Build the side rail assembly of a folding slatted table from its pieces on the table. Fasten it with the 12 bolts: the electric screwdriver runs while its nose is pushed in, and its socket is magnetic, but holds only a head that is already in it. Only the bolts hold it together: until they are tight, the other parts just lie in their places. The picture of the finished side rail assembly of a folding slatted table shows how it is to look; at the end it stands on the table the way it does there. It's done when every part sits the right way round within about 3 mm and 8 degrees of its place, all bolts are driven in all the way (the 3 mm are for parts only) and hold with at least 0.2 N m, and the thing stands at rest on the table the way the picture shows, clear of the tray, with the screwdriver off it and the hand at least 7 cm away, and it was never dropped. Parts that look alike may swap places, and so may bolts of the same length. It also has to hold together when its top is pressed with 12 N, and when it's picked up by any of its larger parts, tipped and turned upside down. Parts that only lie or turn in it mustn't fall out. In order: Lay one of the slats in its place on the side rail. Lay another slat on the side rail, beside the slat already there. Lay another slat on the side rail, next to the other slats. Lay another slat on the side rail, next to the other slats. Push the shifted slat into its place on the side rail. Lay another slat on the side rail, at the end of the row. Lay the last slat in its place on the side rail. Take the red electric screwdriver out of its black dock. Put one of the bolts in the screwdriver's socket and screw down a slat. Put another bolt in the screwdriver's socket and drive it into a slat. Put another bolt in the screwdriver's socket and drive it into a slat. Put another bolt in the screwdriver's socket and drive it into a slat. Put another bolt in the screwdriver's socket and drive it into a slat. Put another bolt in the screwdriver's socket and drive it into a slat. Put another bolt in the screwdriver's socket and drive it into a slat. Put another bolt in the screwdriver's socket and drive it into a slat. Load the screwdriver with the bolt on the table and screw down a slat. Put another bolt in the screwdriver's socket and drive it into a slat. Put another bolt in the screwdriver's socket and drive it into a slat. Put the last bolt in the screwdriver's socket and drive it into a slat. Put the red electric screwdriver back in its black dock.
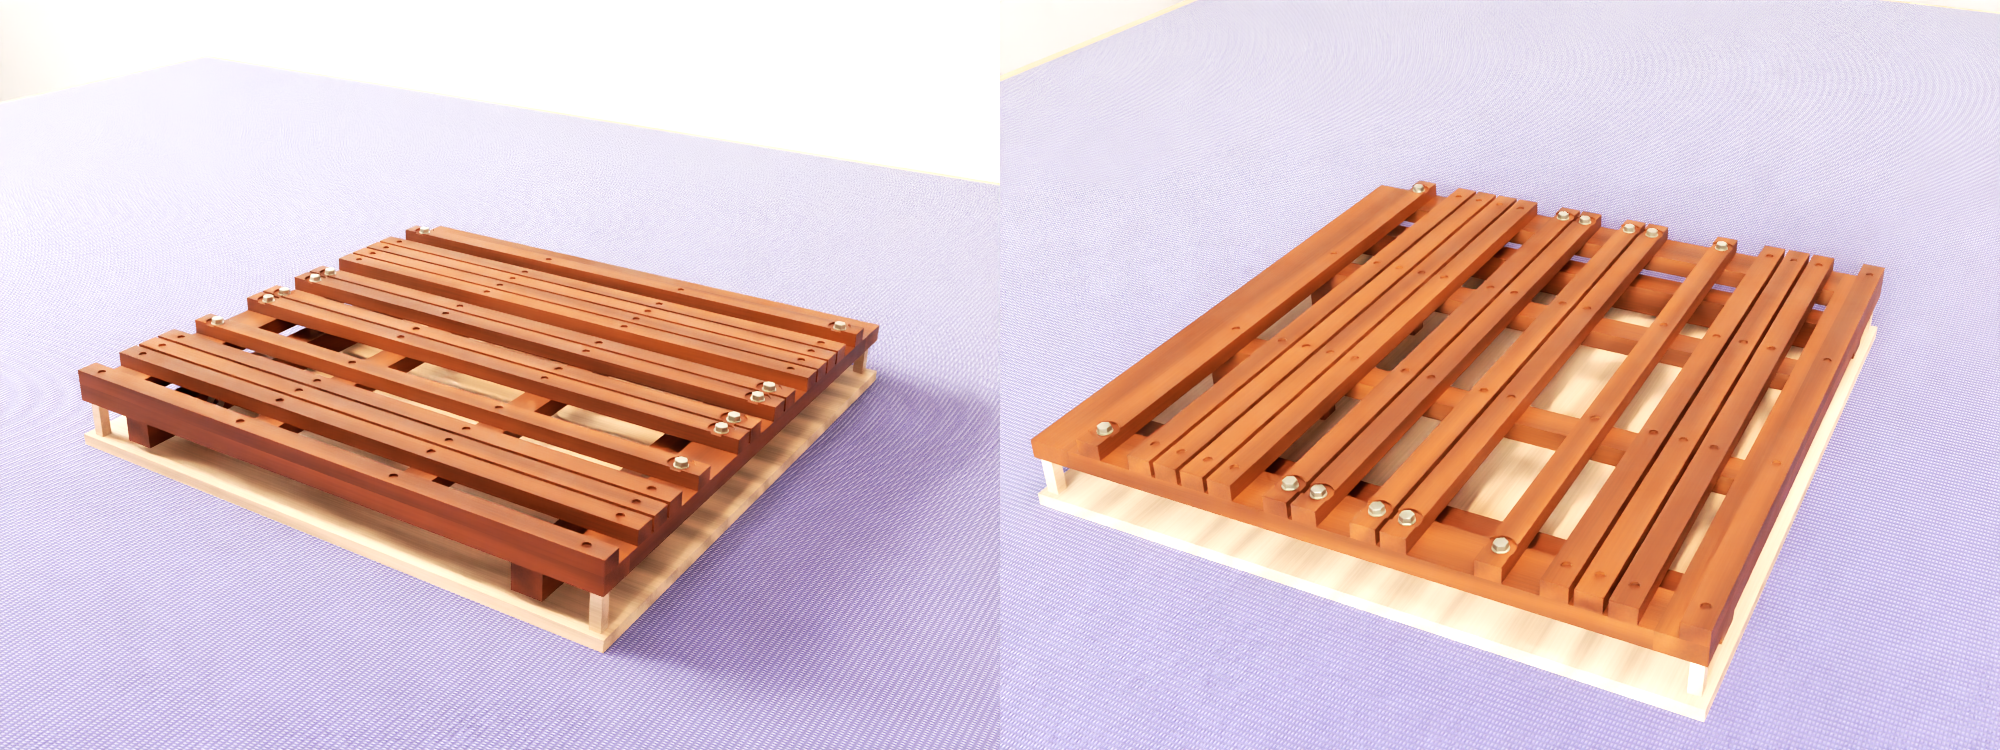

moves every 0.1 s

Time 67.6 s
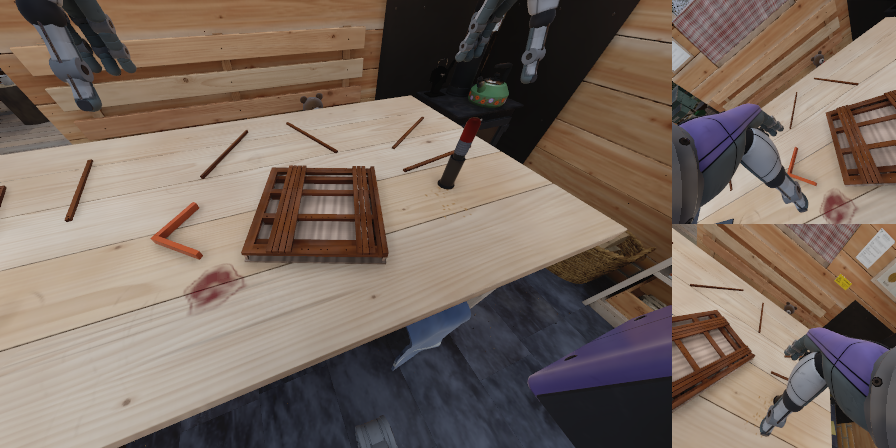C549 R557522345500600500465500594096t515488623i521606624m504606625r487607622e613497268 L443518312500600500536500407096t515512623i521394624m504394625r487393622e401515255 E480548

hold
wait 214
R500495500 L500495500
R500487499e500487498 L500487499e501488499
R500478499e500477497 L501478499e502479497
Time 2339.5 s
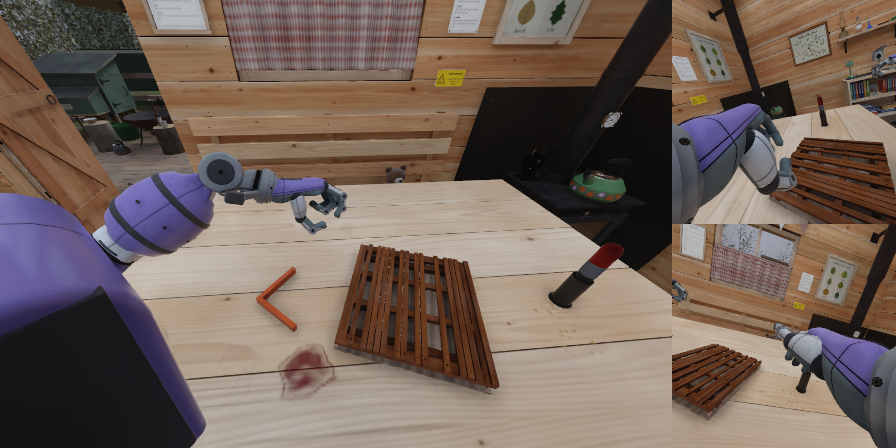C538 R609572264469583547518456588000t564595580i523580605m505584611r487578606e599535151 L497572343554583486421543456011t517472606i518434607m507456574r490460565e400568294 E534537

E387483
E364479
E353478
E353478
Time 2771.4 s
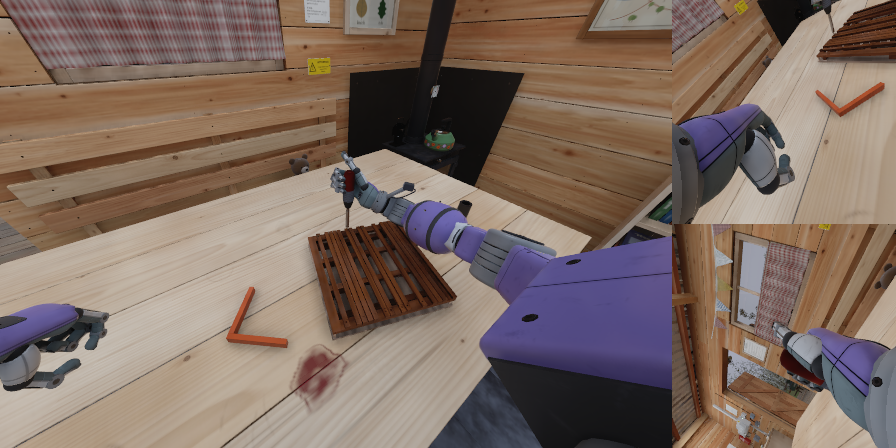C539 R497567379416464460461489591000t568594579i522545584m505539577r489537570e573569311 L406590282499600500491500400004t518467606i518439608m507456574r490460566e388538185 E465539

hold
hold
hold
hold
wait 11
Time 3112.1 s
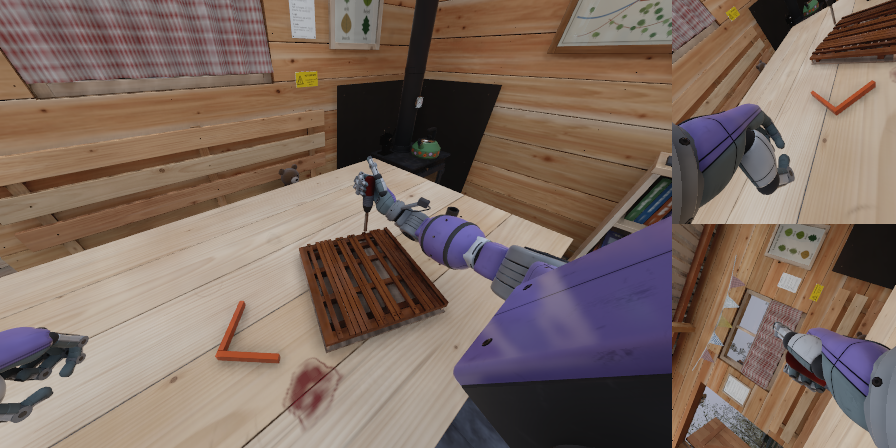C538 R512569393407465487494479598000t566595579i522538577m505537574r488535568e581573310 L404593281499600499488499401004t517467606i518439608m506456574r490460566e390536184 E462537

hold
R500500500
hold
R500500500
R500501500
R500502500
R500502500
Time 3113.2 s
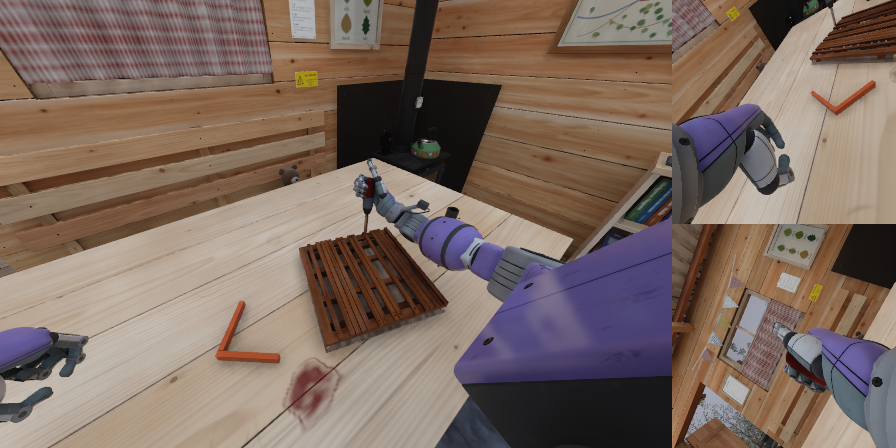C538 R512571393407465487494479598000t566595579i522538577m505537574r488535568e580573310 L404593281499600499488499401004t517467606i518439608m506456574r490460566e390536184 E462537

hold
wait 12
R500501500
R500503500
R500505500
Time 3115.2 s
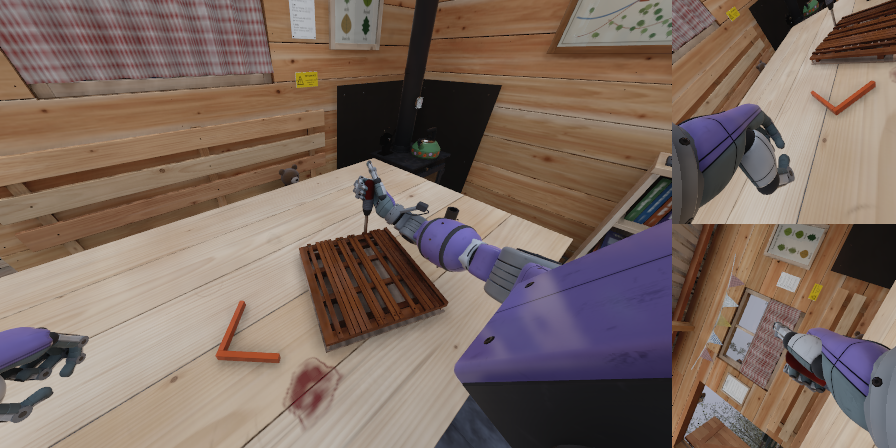C538 R512573394407466487494479598000t566595579i522538577m505537574r489535568e579574311 L404593281499600499488499401004t517467606i518439608m506456574r490460566e390536184 E462537

R500505500
hold
R500506500
hold
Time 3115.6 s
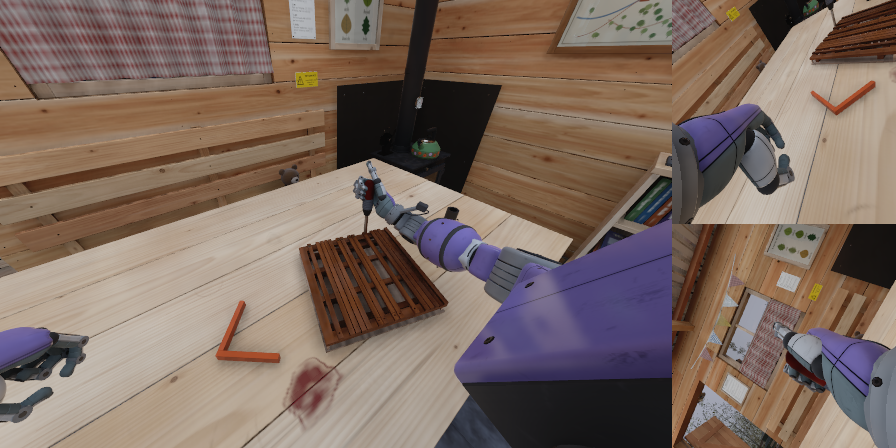C538 R512573394407466487494479598000t566595579i522538577m505537574r489535568e579574311 L404593281499600499488499401004t517467606i518439608m506456574r490460566e390536184 E462537

hold
hold
hold
hold
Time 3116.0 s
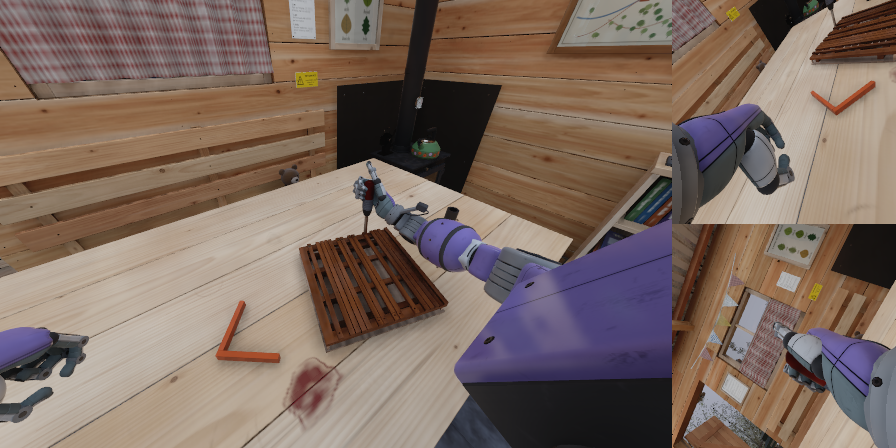C538 R512573394407466487494479598000t566595579i522538577m505537574r489535568e579574311 L404593281499600499488499401004t517467606i518439608m506456574r490460566e390536184 E462537

R500506500
hold
hold
hold
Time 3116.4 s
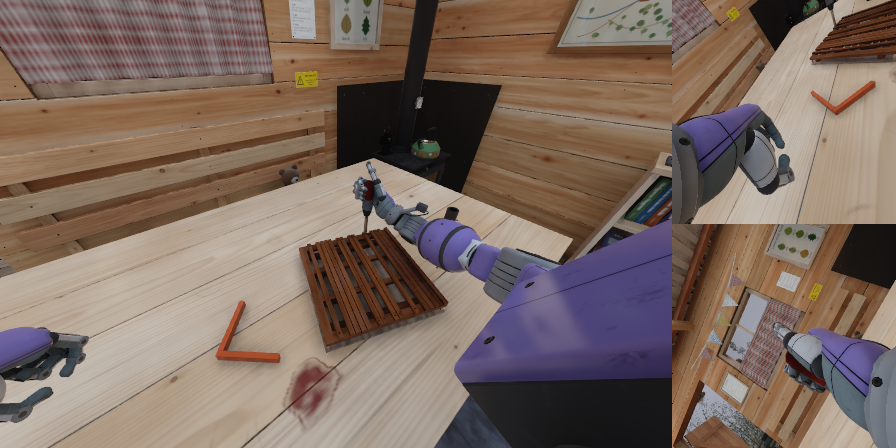C538 R512573394407466487494479597000t566595579i522538577m505537574r489535568e579574311 L404593281499600499488499401004t517467606i518439608m506456574r490460566e390536184 E462537

hold
R501505501
hold
R500506500
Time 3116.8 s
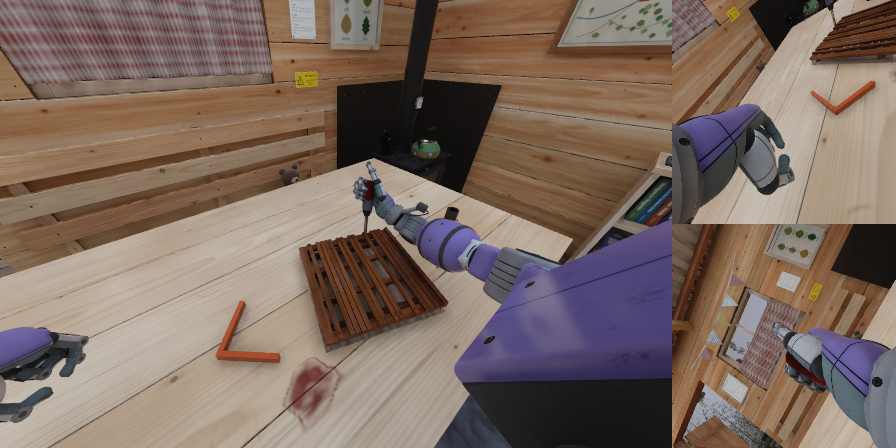C538 R512573394407466487494479597000t566595579i522538577m505537574r489535568e579574311 L404593281499600499488499401004t517467606i518439608m506456574r490460566e390536184 E462537

Ri500500494
hold
hold
hold
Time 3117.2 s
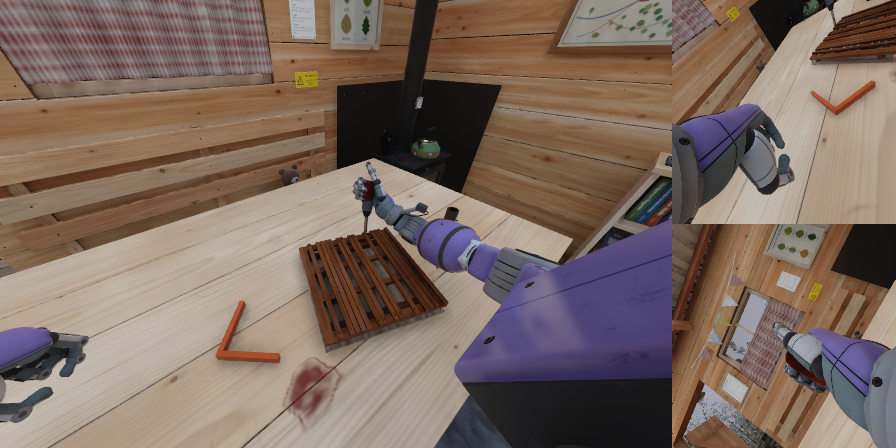C538 R512573394407466487494479597000t566595579i521538577m505537574r489535568e579574311 L404593281499600499488499401004t517467606i518439608m506456574r490460566e390536184 E462537

hold
hold
R501506501
hold
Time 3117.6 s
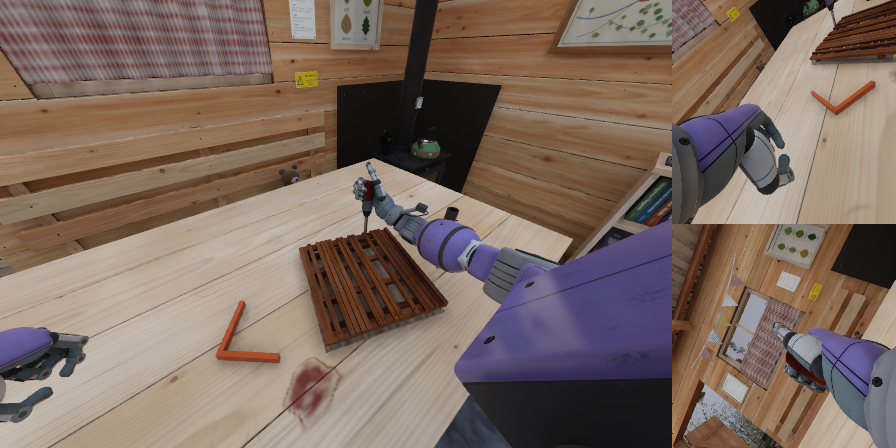C538 R512574394407466487494479597000t566595579i521538577m505537574r489535568e579574311 L404593281499600499488499401004t517467606i518439608m506456574r490460566e390536184 E462537

hold
hold
hold
hold
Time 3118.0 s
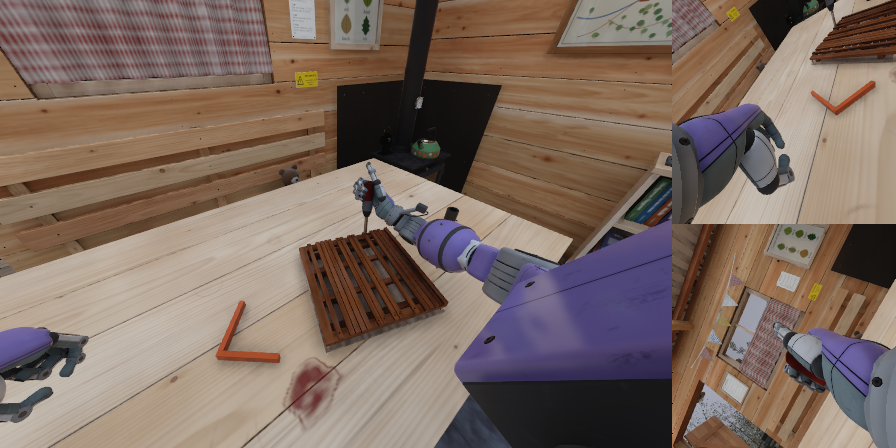C538 R512574394407466487494479597000t566595579i521538577m505537574r489535568e579574311 L404593281499600499488499401004t517467606i518439608m506456574r490460566e390536184 E462537

hold
hold
R501506500
hold
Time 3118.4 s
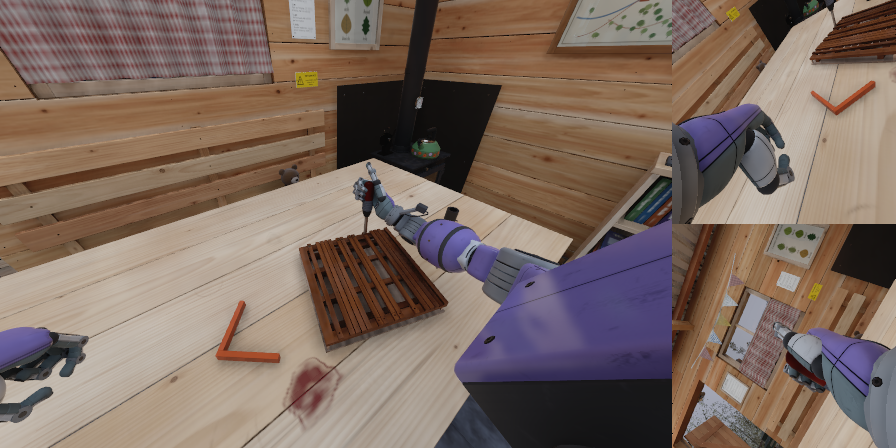C538 R512574394407466487494479597000t566595579i521538577m505537574r489535568e579574311 L404593281499600499488499401004t517467606i518439608m506456574r490460566e390536184 E462537

hold
hold
hold
hold
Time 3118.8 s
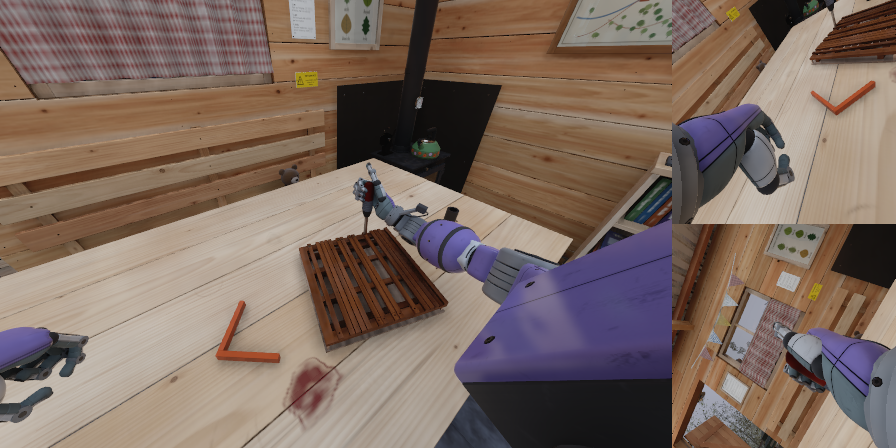C538 R512574394407466487494478597000t566595579i521538577m505537574r489535568e579574311 L404593281499600499488499401004t517467606i518439608m506456574r490460566e390536184 E462537

hold
hold
R500506501
Ri500500494
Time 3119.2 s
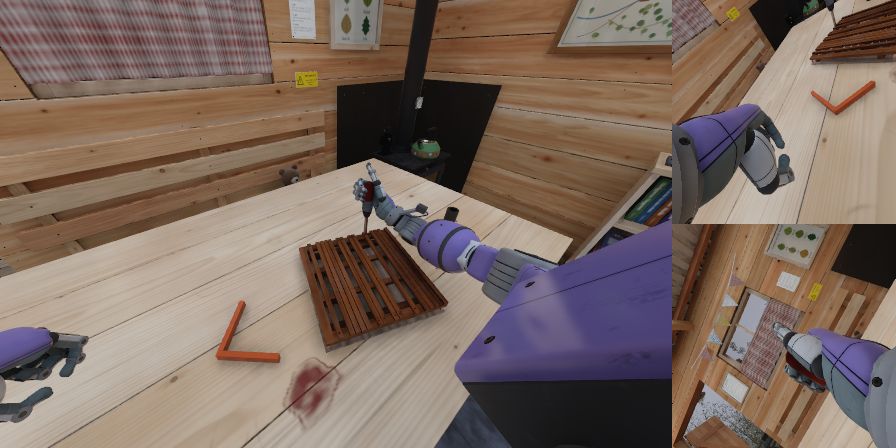C538 R512574394407466487494478597000t566595579i521538576m505537574r489535568e578575311 L404593281499600499488499401004t517467606i518439608m506456574r490460566e390536184 E462537

hold
hold
Ri500500494
Ri500500494m500501492r500502493
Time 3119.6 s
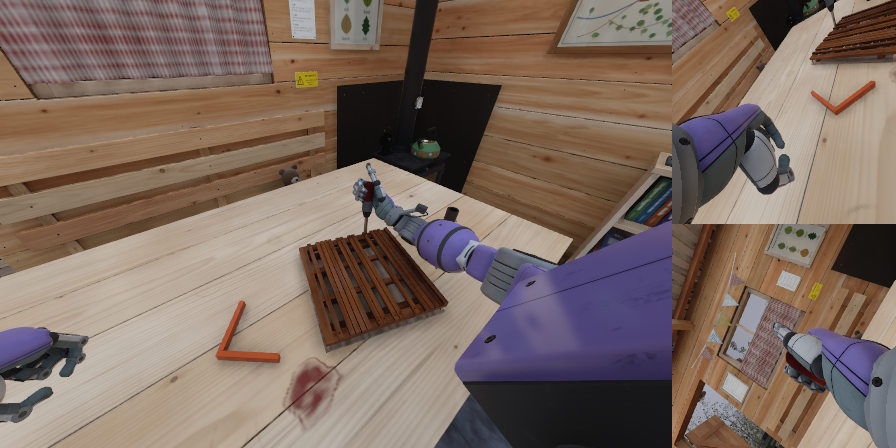C538 R512574394407466486494478597000t566595579i521537576m505537574r489534568e578575311 L404593281499600499488499401004t517467606i518439608m506456574r490460566e390536184 E462537

hold
hold
hold
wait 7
R501504500
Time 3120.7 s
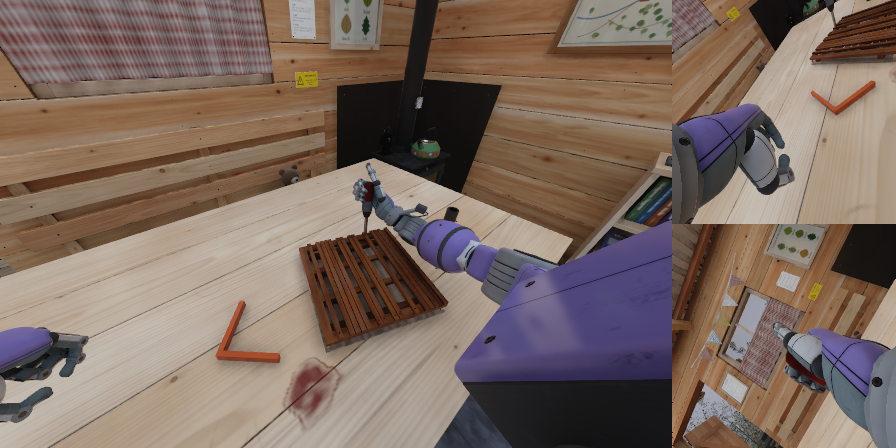C538 R512574394407466487494478597000t566595579i521537576m505537573r489534567e578575311 L404593281499600499488499401004t517467606i518439608m506456574r490460566e390536184 E462537

R501501499499498501500
R501500499499495501500
R501500499500494501500i501500494
R501501499
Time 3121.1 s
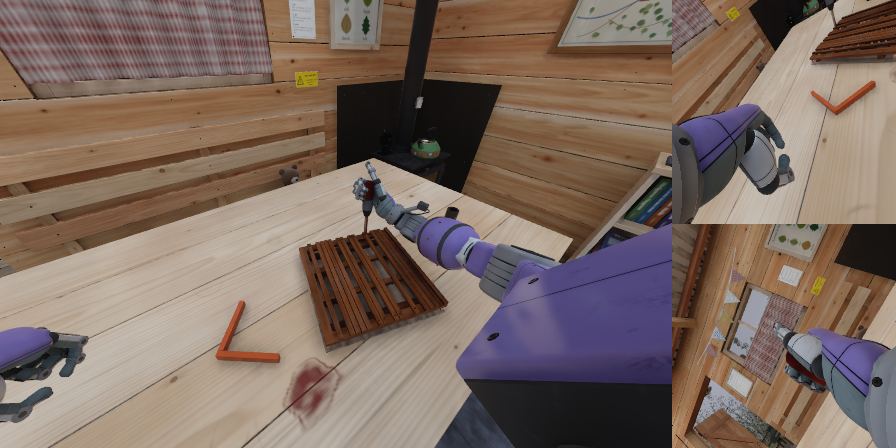C538 R512573393408466481488478597000t566595579i521537575m505537573r489534567e578573312 L404593281499600499488499401004t517467606i518439608m506456574r490460566e390536184 E462537

R501501500500500500500
R500501500500502500500
R500499500
R500498500i500500494
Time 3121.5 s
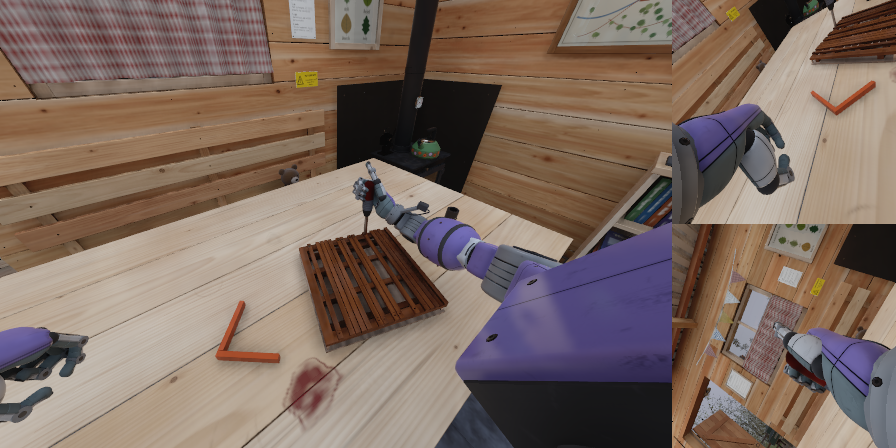C538 R512573393408466483490479597000t566595579i522536575m505537573r489534567e578573312 L404593281499600499488499401004t517467606i518439608m506456574r490460566e390536184 E462537

R500497500
R500496500
Ri500500494
hold
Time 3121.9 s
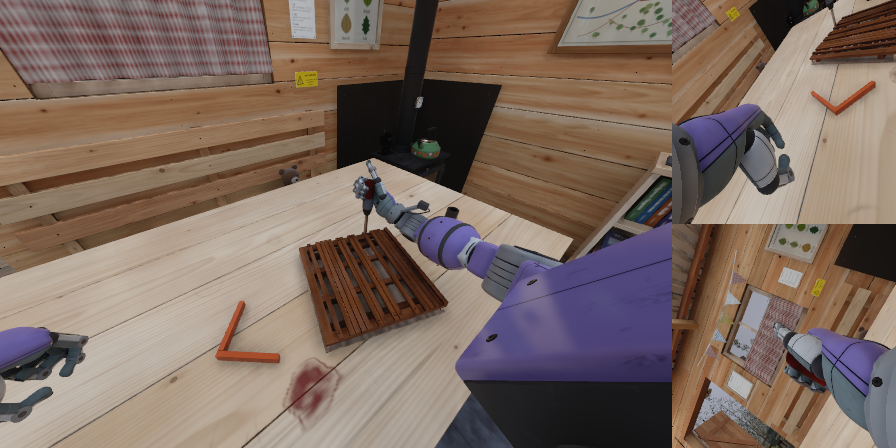C538 R512572393408465483490478597000t566595579i521536575m505537573r489534567e578573312 L404593281499600499488499401004t517467606i518439608m506456574r490460566e390536184 E462537

hold
L500501500
R500500500
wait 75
Lt500501501i500499500
R500494500 L496500495501502499500t500502501i499498500
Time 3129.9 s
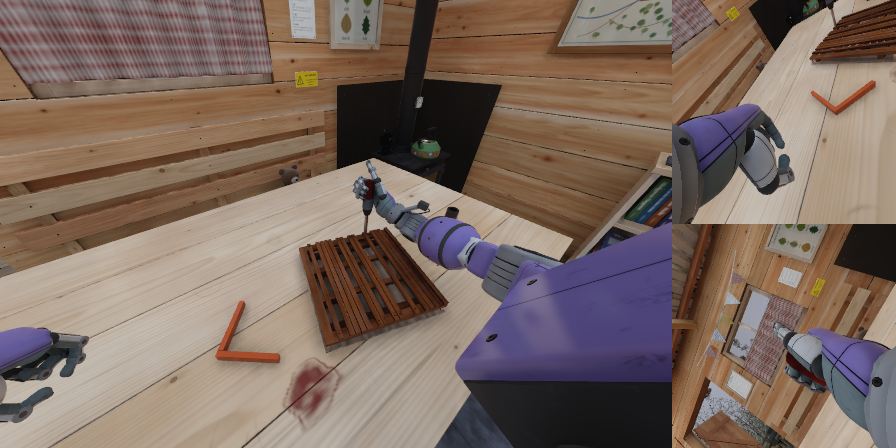C538 R512572393408465483490479597000t566595579i521536575m505537573r489534567e578573312 L404593281499600499488499401004t517467606i518439608m506456574r490460566e390536184 E462537

R500486500 L490502487501507499500t500501500i499499500
R499476497501501499500 L480504476501513498500t500506500i499495500
R497470491503501498500 L473506467501518498500t500504500i500497500
R493477477509501495500 L468507462501521498500t500506501i500495500
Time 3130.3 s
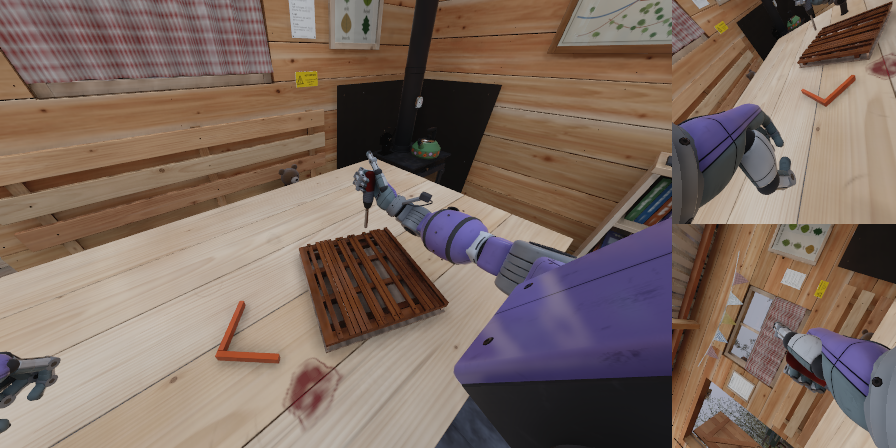C538 R512564391407466483490477597000t566595579i521536575m505537573r489534567e584570310 L396595271502600500471501404011t517471606i517435608m506456574r490460566e392537176 E462537

R488494461515502492500 L467508461501522498500t499506500i499495500
R484507451518501490500 L466508460502523497500i499495500
R483510449520500490500 L467508461502524497500t499507501i499494500
R483510449521499490500 L467509460503524498500t500504500e499501503
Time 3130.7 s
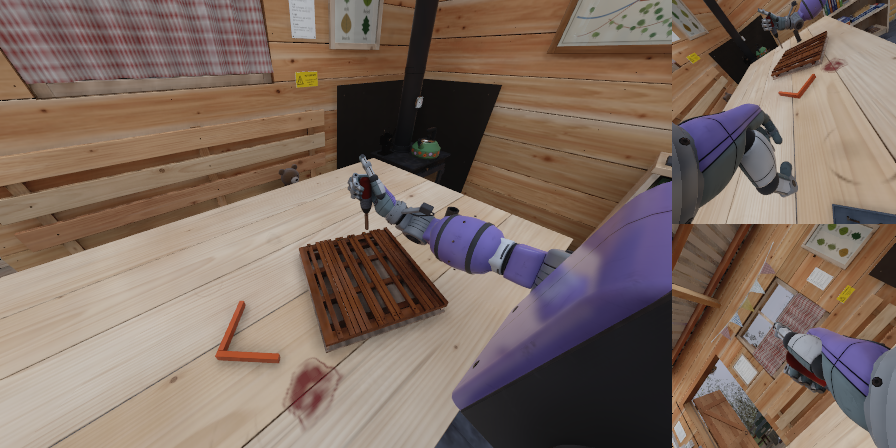C538 R505565373404483479488456589000t566595579i521536575m505537573r489534567e593569303 L383598255506600502442505419020t516478607i517429608m506456574r490460566e393539171 E462537

R483510450521498490500e512505483 L467509460503523498500t499506501i499495500
R482511450521497490500 L467508459502523499500t499503500i499496500
R482512450520496491500 L468508460502523499500t499506504i499494504
R482512448520494491500 L467510461502523499500t499504502i499496502
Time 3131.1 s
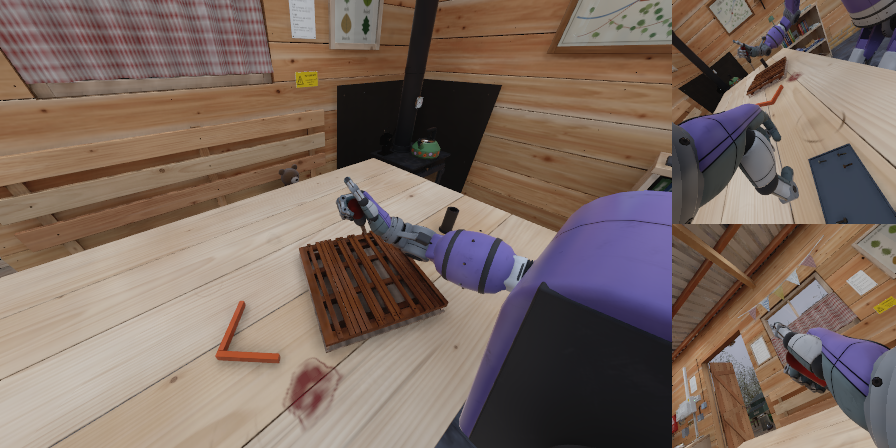C538 R498570351404504474478434572000t566595579i521536575m505536573r489534567e598571296 L369601238510599505419511443029t516483608i516423609m506456574r490460566e392541175 E462537

R481512448520493491500 L469512463502522499500t499506507i499494507
R482511450520492492500 L478519472501516499500t500504504i500496504
R482511449520491492500 L487528483500510500500t500506509i500492512
R483511449519490492500 L495531494t500509511i500490511
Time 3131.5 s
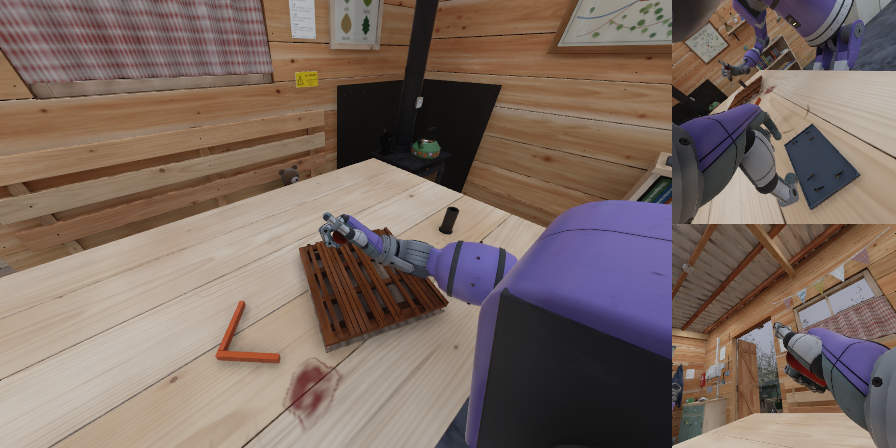C538 R490576330408523468463421549000t566595579i521536575m505536573r489534567e600570294 L360609226514599506408515463039t515490615i515415617m506456574r490460566e391546187 E462537

R482511449518489492500 L499526500498502501500t500508509
R482512451518488492500 L500516501
R481512451518487492500i501500494 L500507501
R481512451517486493500 L500502500t500501500
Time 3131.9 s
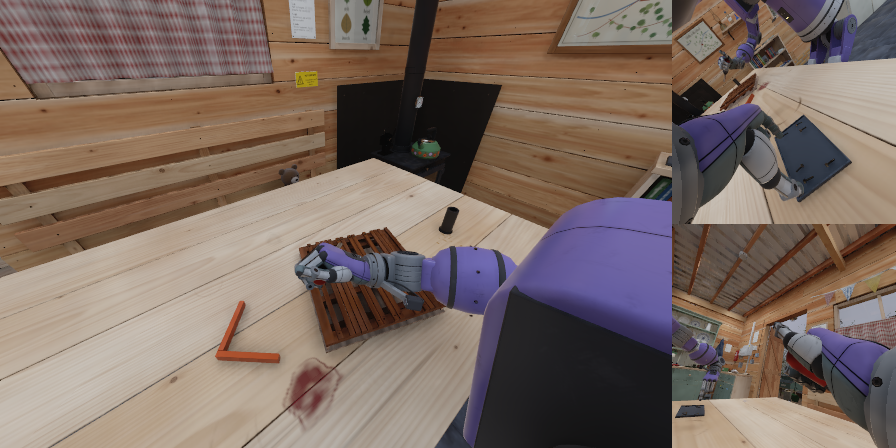C538 R483581308417541462449416520000t566595579i521536575m505536573r489534567e600568296 L359616226513599505408514464051t515498624i515407626m506456574r490460566e391550192 E462537

R481513450516485493500
R482513450515485494500i500500494
R482512449515484494500
R481512448514483494500
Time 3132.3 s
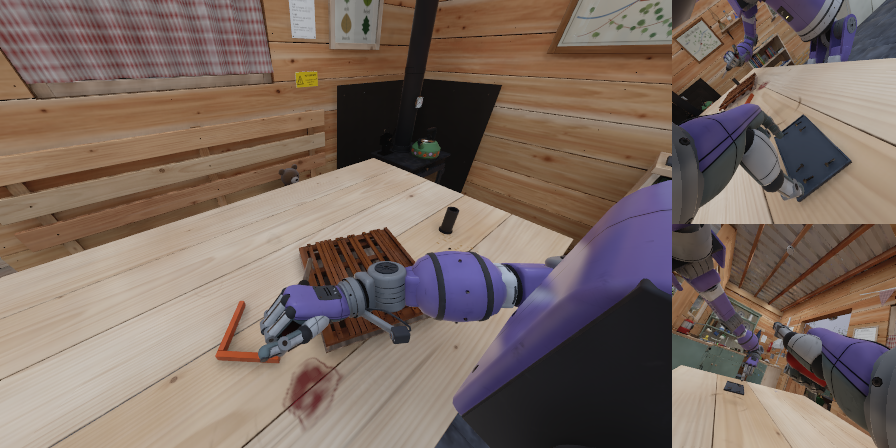C538 R475587286430556456442419490000t566595579i522536574m505536573r489534567e593568303 L359617226513599504408514464052t515499624i515407626m506456574r490460566e391550192 E462537

R481512449513483494500i500500494
R482512451512483495500
R481513450511481495500
R480513450510481495500
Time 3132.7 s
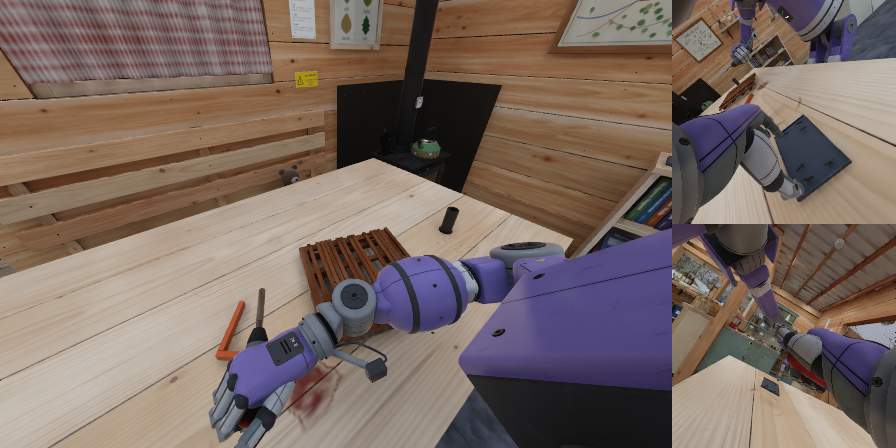C538 R467593264446568450443427462000t566595579i521536574m505536573r489534567e577572314 L359617226513599504408514464052t515499624i515407626m506456574r490460566e391550192 E462537

R479513450510480495500e438508521
R479513452509480496500
R479513451508480496500
R479512451507480496500
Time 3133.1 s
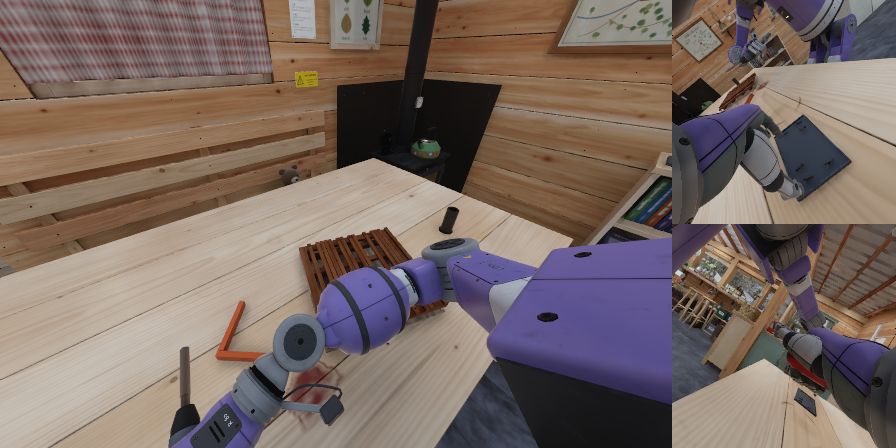C538 R460599243465576446454435439000t566595579i521536574m505536573r489534567e551576319 L359616226513599504408514464052t515499624i515407626m506456574r490460566e391550192 E462537

R479513449506479496500
R481513452504480497500
R483512454503481498500i500500494
R486509464502485499500
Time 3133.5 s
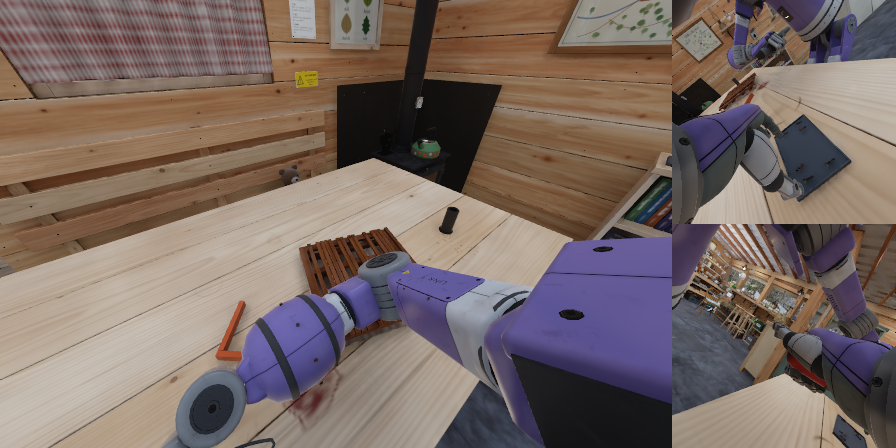C538 R452605222485580442472440425000t566595579i521536574m505536573r489534567e523581313 L359616226513599504408514464052t515499624i515407626m506456574r490460566e391550192 E462537

R490506475501490499500
R495503487501495500500
hold
hold
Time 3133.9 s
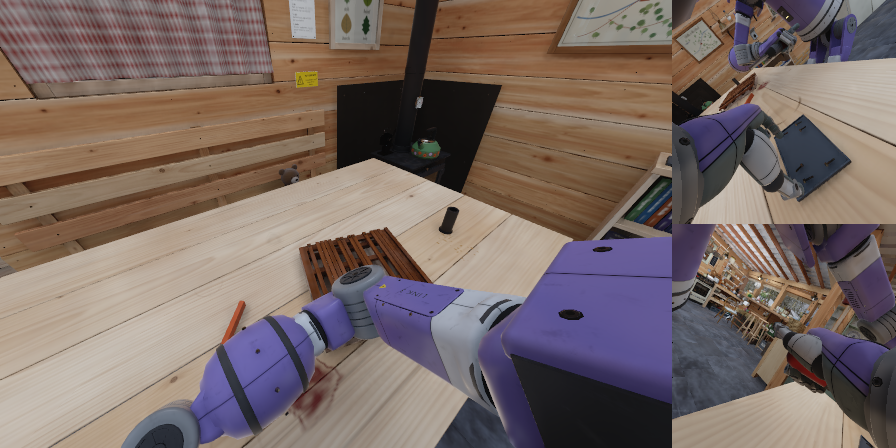C538 R450607215491581442479441422000t566595579i521536574m505536573r489534567e514582308 L359616226513599504408514464052t515499624i515407626m506456574r490460566e391550192 E462537

R500499500
hold
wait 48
L504502501
L512504504
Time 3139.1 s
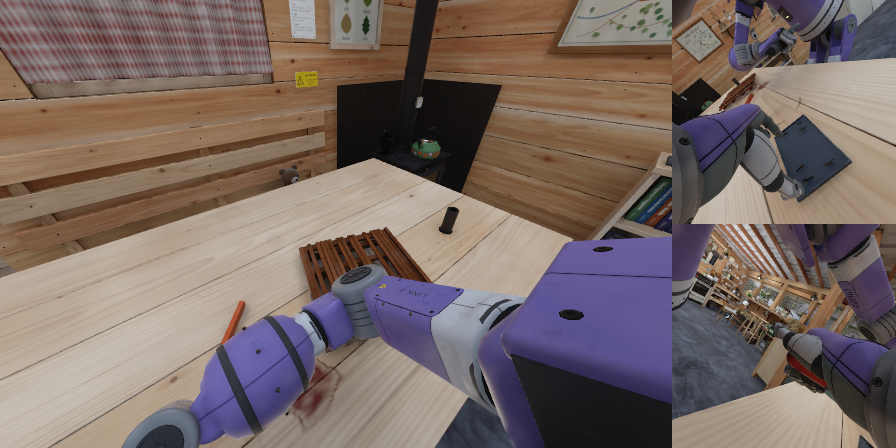C538 R450607215491581442479441422000t566595579i521536574m505536573r489534567e514582308 L360617226513599504408514464052t515499624i515407626m506456574r490460566e391550191 E462537

L519506507e500494480
L523507509
L519509507
L511511504
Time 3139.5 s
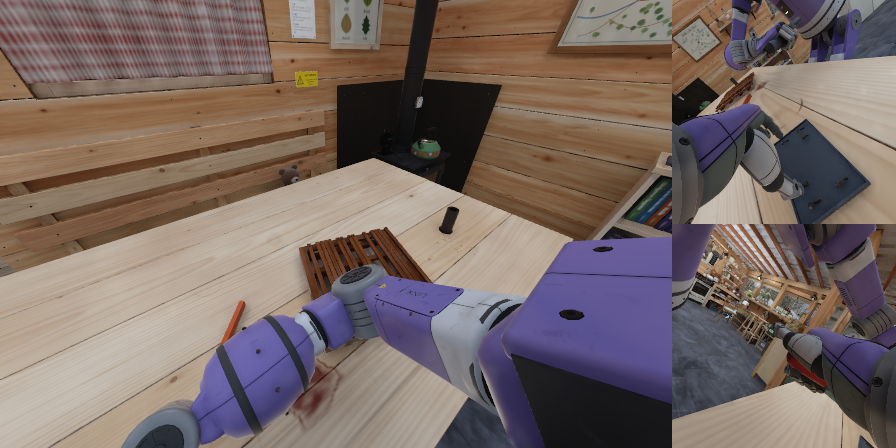C538 R450606215491581442479441422000t566595579i521536574m505536573r489534567e514582308 L368620229513599504407513465052t515499624i515407626m506456574r490460566e392548184 E462537

L505510500
L503505496
L504502493
L505500493
